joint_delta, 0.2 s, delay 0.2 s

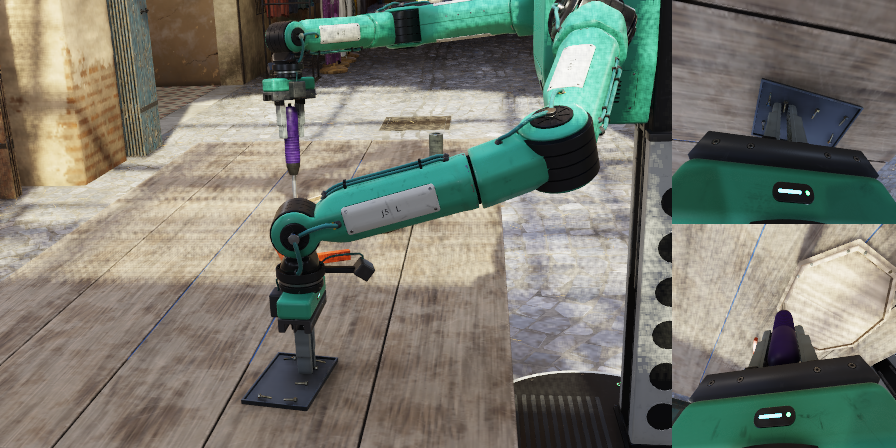R joints 83 21 -83 75 -93 87 -81, 682 -57 203, -2 13 -99, -71 -70 -8, 33. L joints 29 70 -40 70 76 -76 -8, 516 679 15, 0 0 -100, 3 100 0, 10. Torso joints 644. Base. Camera 268 1773 589, 17 -94 -31, -99 -16 -5

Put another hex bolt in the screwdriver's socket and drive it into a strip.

R502498498501497502503490 L500499500500500499501490 B500500500
